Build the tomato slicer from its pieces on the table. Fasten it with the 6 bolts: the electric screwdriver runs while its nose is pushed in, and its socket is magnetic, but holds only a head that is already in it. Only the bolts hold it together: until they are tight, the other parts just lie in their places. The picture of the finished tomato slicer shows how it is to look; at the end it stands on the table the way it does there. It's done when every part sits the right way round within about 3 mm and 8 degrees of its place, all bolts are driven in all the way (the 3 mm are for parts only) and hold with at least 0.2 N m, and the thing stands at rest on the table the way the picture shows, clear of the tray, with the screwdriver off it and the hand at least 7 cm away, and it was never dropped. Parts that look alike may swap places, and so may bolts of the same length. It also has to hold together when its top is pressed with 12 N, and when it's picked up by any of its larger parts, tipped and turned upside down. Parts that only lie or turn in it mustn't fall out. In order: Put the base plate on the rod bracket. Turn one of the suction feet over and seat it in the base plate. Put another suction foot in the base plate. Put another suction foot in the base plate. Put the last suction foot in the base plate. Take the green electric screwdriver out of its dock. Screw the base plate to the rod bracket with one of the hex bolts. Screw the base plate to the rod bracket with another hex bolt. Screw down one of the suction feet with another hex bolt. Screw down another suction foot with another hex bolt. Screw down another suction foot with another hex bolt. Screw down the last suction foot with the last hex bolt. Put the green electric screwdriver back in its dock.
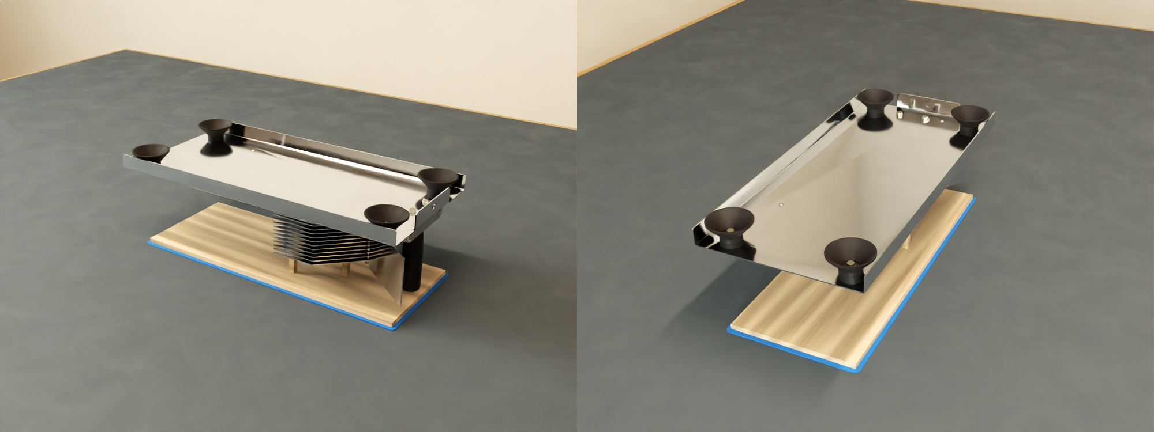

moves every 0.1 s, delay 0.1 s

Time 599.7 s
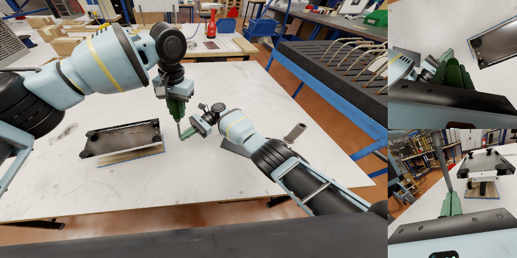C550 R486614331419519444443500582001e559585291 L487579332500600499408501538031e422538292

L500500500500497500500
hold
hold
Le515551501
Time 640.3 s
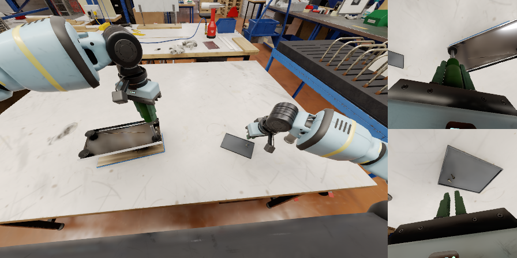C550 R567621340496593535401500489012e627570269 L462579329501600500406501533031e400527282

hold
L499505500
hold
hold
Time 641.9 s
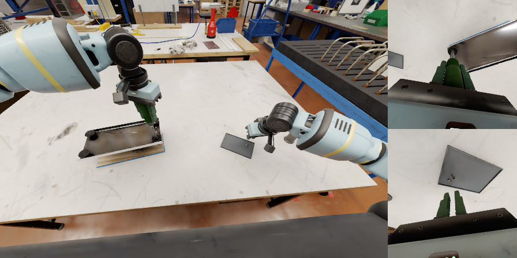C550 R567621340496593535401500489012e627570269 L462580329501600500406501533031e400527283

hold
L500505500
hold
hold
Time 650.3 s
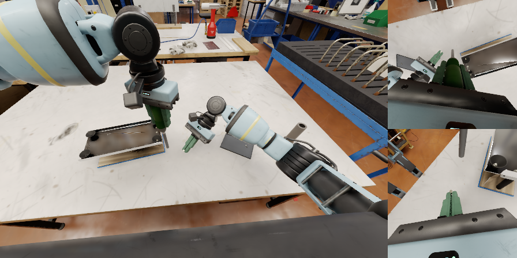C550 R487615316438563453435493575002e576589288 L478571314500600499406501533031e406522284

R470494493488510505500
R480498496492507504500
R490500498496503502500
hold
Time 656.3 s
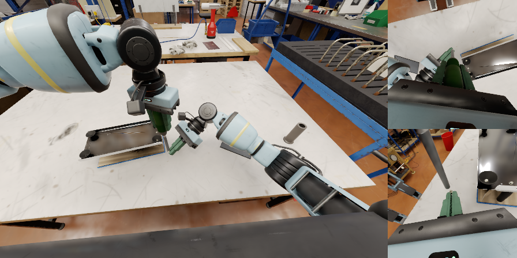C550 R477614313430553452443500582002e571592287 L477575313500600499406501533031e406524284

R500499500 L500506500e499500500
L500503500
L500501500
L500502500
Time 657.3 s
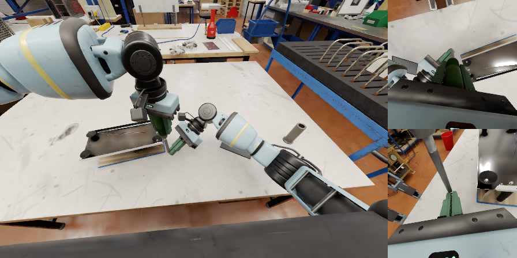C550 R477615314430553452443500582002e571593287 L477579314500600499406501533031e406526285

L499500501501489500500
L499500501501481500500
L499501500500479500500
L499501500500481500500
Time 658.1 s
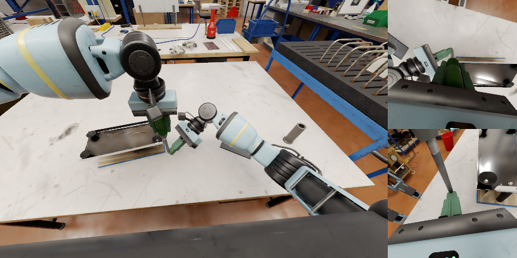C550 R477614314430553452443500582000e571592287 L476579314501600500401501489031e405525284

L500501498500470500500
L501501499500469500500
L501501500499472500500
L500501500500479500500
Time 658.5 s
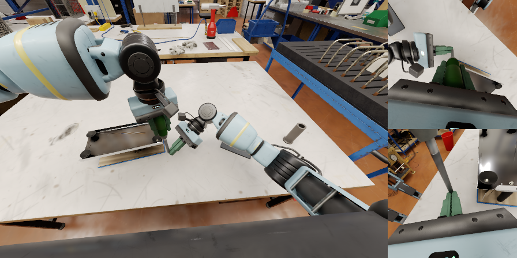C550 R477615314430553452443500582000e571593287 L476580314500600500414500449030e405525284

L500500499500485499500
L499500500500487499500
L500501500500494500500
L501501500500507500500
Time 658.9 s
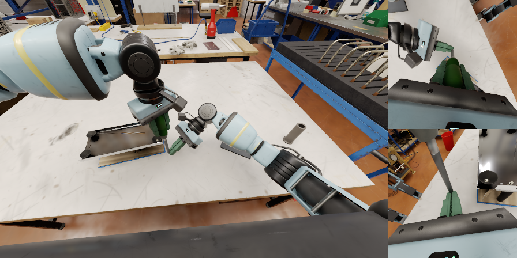C550 R477615314430553452443500582002e571593287 L476580314500600500431500428031e405524284

L501501500500519499500
L501500501500527499500
L501500501500532499500
L502501500500532500500
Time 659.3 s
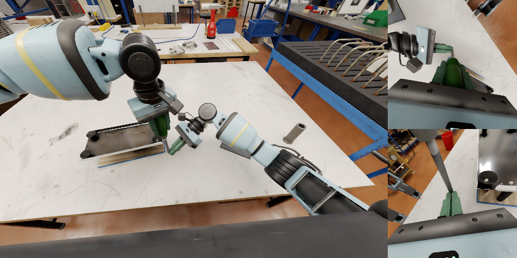C550 R477615314430553452443500582002e571593287 L476580314500600500416500446031e405525284

L502501500500532500500
L502501500500532499500
L501501500500531499500
L501501500500531499500
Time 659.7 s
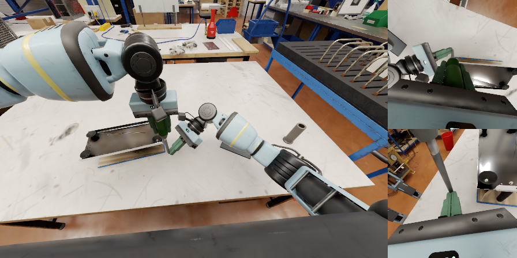C550 R477615314430553452443500582001e571593287 L477580314500600500400500492031e405528285

R500499500 L501500500500520499500
L501500500500502499500
L501501500500493500500
hold
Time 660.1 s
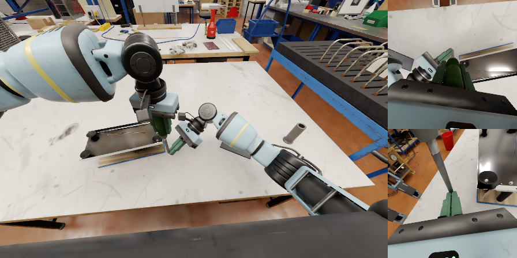C550 R477615314430553452443500582002e571592287 L477580314500600500402500519031e405529285

L500500500500498499500
hold
hold
Le505559508
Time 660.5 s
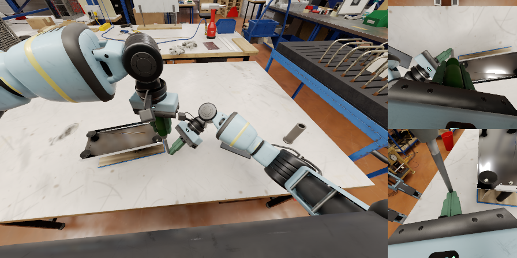C550 R477615314430553452443500582000e571592287 L477580314500600500401500514031e405529285

Re502501502
hold
L500498500
hold
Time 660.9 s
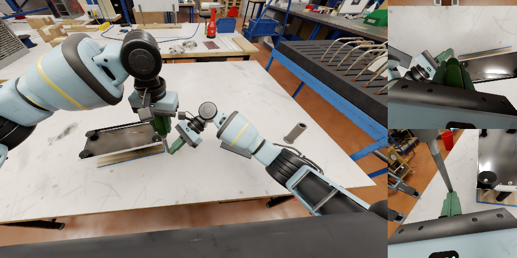C550 R478613314430553452443500582000e572592287 L477579314500600500401500514031e407542287

hold
hold
hold
hold
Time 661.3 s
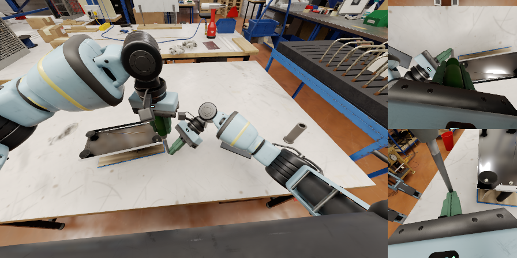C550 R477614313430553452443500582000e571592287 L477579314500600500401500514031e407543287

hold
hold
hold
hold
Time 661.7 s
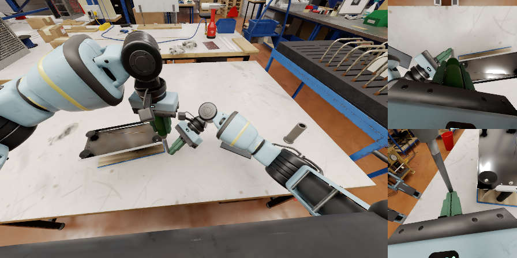C550 R477614313430553452443500582001e571592287 L477579314500600500401500514031e407543287

hold
hold
hold
hold
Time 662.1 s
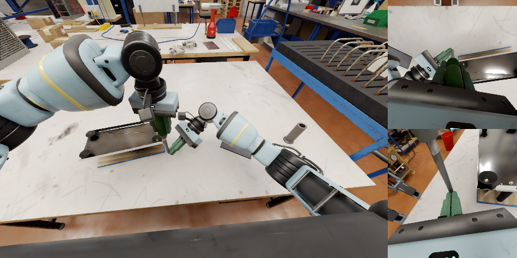C550 R478614313430553452443500582001e571592287 L477579314500600500401500514031e407543287

hold
hold
hold
hold
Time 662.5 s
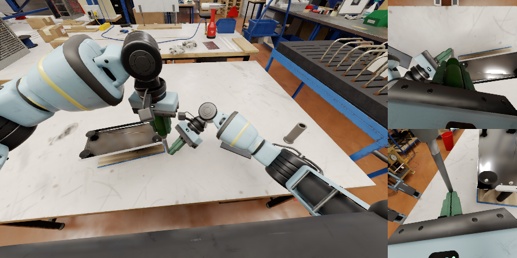C550 R477614313430553452443500582001e571592287 L477579314500600499401500514031e407543287

hold
hold
hold
hold
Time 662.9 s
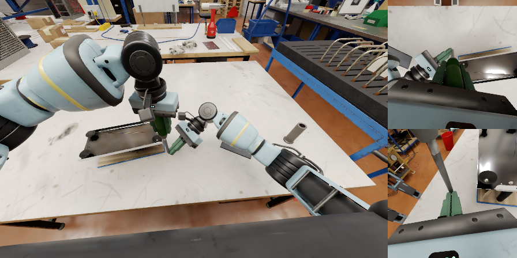C550 R478614313430553452443500582001e571592287 L477579314500600500401500514031e407543287

hold
hold
hold
hold
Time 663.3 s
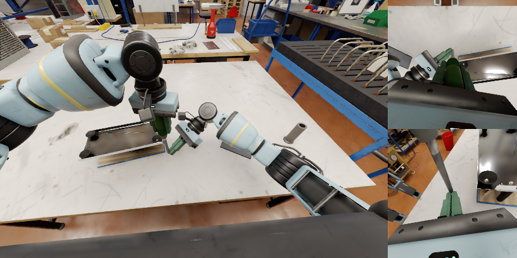C550 R478614313430553452443500582001e571592287 L477579314500600500401500514031e407543287

hold
hold
hold
hold
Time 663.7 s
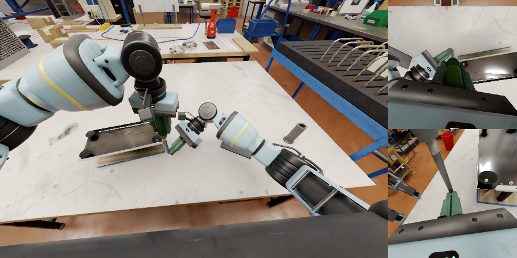C550 R477614313430553452443500582001e571592287 L477579314500600499401500514031e407543287

hold
hold
hold
hold
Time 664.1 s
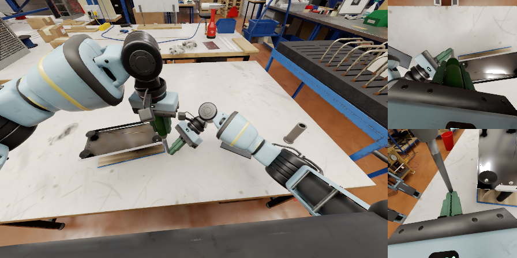C550 R478614313430553452443500582001e571592287 L477579314500600499401500514031e407543287

hold
hold
hold
R500500500500501500514
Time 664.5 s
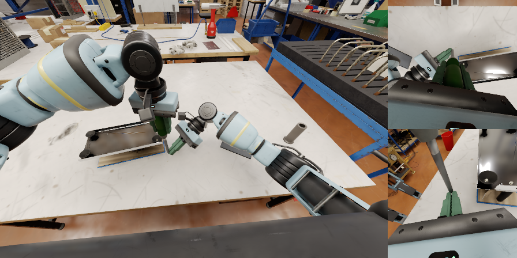C550 R478614313430553452443500582001e571592287 L477579314500600499401500514031e407543287

R500499500500501500511
hold
hold
hold
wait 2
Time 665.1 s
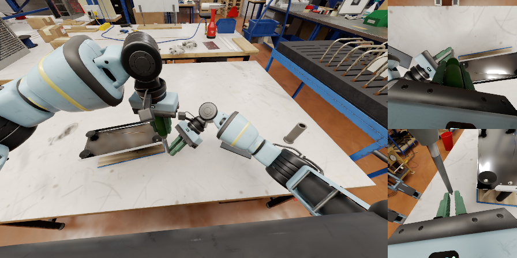C550 R477614314430553452444500583012e572592287 L477579314500600500401500514031e407543287

hold
hold
hold
hold
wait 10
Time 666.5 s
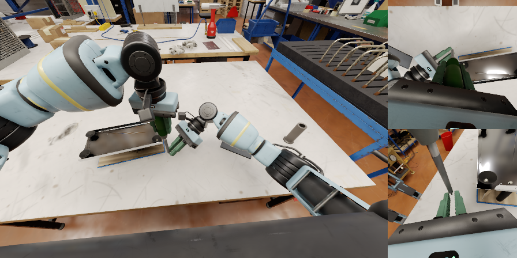C550 R477614313430553452444500583012e572592287 L477579314500600499401500514031e407543287

hold
hold
hold
hold
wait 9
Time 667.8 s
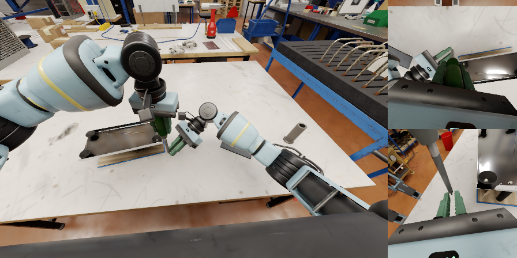C550 R477614313430553452444500583012e572592287 L477579314500600499401500514031e407543287

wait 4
L500499500
R502499502 L500496500
R506497504501499501500 L499491501e499488499
R511495505503497501500 L499484501e498478498
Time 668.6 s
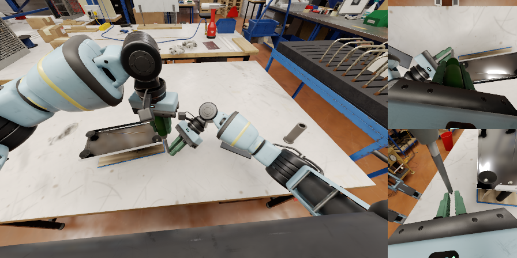C550 R478613314430553452444500583012e572592287 L477579314500600499401500514031e407543287

R514496505507495502500 L496480500e495473496
R516497505512491504500 L487480499e488476493
R516498505516488506500e510498503 L476481500
R516500503519486507500 L466488500e473488484
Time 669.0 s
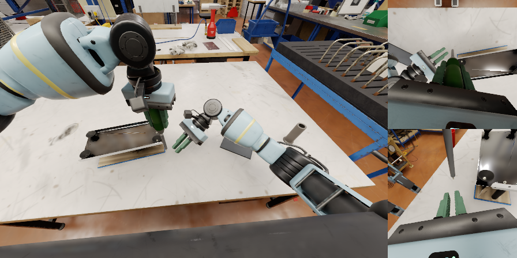C550 R483611316432556453437489577012e575590288 L474571314500600500401500514031e404532285

R516501503521484507500e510495499 L458493501e468489479
R517506501520483507500 L454500499
R516501503520483507500 L452497499
R517506502519483506500 L452502497
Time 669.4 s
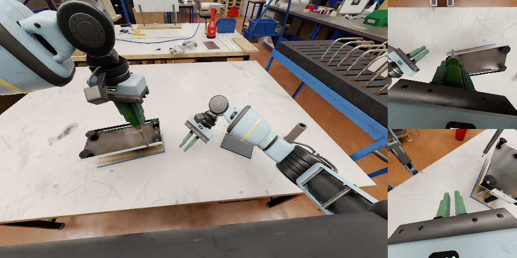C550 R491612318436562455425461553012e580589288 L457568314501600500401501514031e391529277

R518504504519482506500 L451501497e469504472
R518504504519482506500 L451502496
R517503503519482506500 L452501496
R517503503518481506500 L452500496
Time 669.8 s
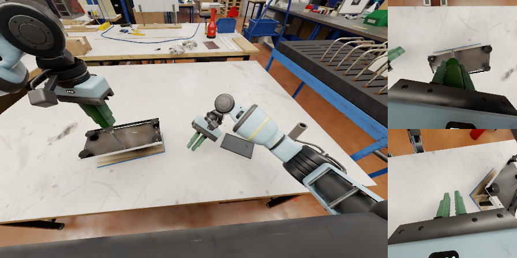C550 R498613319442569458420443517012e584588287 L435568312501600500401501514031e377531264

R517504503518480506500 L450501496e479503470
R517504503518480505500 L450501497
R517504503517480505500 L452501499
R517504504517480505500 L458502500
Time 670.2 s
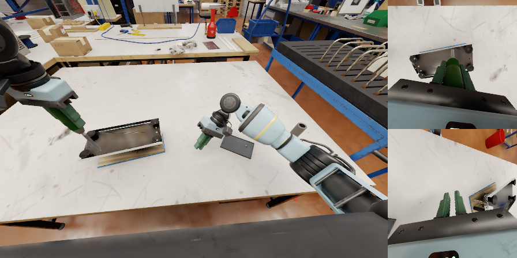C550 R506615321447576462427437476012e589587287 L413570311501600500401501514031e367534252

R517502505517479504500 L466500500
R517502504516479504500 L479500499
R518502503516478504500 L488499499
R518502503515478504500
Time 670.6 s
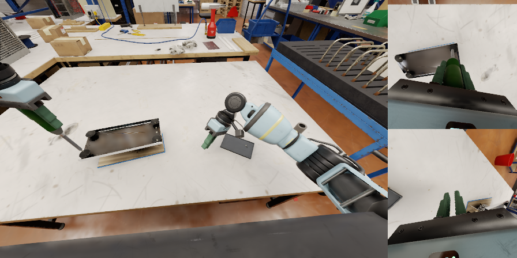C550 R514617322454582467448444435012e594585286 L397570311501600500401501514031e364536244

R518502503515478503500 L499499500
R517502503514478503500e511492499
R517502503514477503500
R517502503514477502500
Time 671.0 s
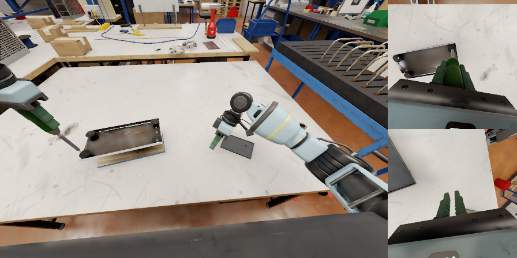C550 R521617323459586471473458413012e598583285 L397570311500600500401500514031e363536244

R518503504513477502500
R518503504513476502500
R518503503512476501500
R517502502512475501500
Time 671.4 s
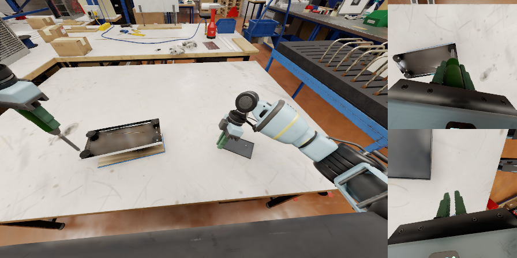C550 R529619325466591475508477403012e602581284 L397571311500600500401500514031e363536244

R516502502512475501500
R517502503511475501500
R517502504510476500500
R518502504510475500500
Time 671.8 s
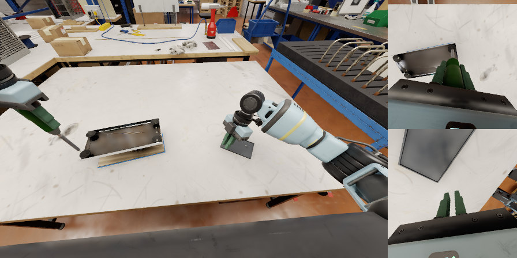C550 R537620326474595481549496413012e607578283 L397571311500600500401500514031e363536244

R518502504510474500500
R519502504509475499500
R519503504509475499500
R518503504508474499500
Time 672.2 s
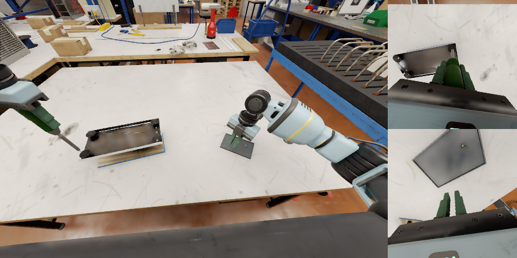C550 R545621327480597485575505434012e610577282 L397571311500600500401500514031e363536244

R517503503507474498500
R517502504507474498500
R517502504507474498500
R517502503507474497500e510491497
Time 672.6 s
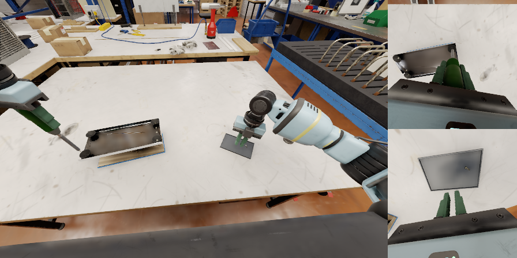C550 R553622329487599490595509470012e614574280 L397571311500600500401500514031e363536244

R517502502506474497500
R517501503505474497500
R516501503504474496500
R515502503504476496500
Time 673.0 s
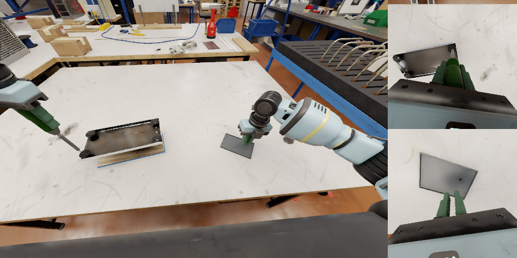C550 R561623331495600496599505515012e618570278 L397570311500600500401500514031e363536244

R513502502503481497500
R509501502502487498500
R505501501502493499500
R503500500501497500500
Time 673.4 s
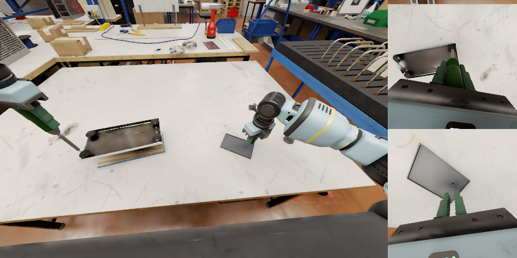C550 R566623332500600500592500540012e620569277 L397570311500600500401500514031e363536244

R501500500
hold
hold
hold
hold
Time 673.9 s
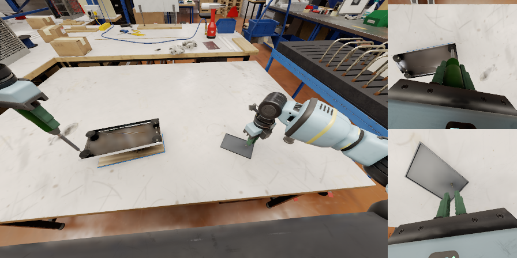C550 R567623332500600500591500541012e620569277 L397570311500600500401500514031e363536244

hold
hold
hold
hold
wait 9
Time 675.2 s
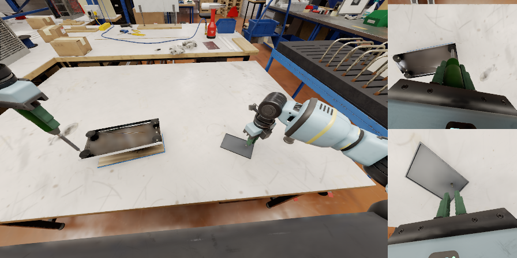C550 R567623332500600500591500541012e620569277 L397570311500600500401500514031e363536244

hold
hold
hold
hold
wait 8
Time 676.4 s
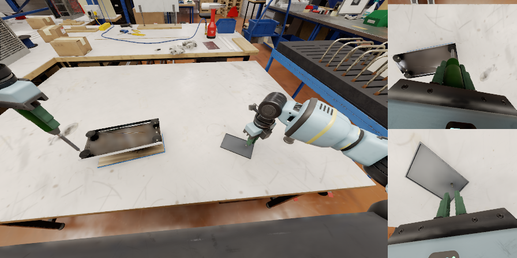C550 R567623332500600500591500541012e620569277 L397570311500600500401500514031e363536244

hold
hold
hold
hold
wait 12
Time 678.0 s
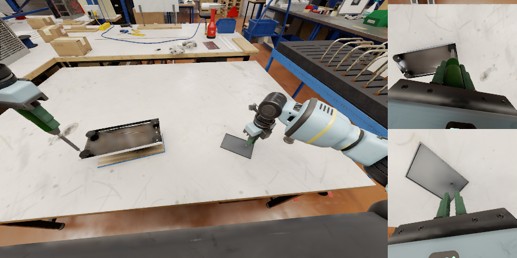C550 R567623332500600500591500541012e620569277 L397570311500600500401500514031e363536244

hold
hold
hold
hold
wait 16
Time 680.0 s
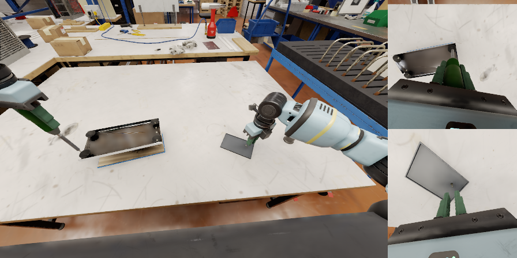C550 R567623332500600500591500541012e620569277 L397570311500600500401500514031e363536244

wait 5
L501501500
L501502500
L502506500
L503509501
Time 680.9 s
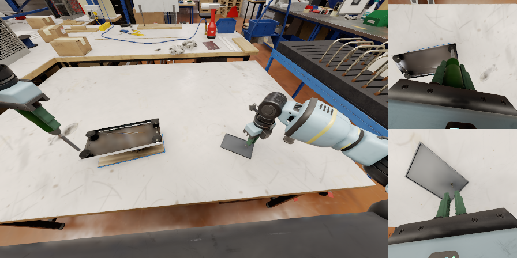C550 R567623332500600500591500541012e620569277 L397571311500600500401500514031e363536244

L503510501
L501510501
L500507500
L500504500
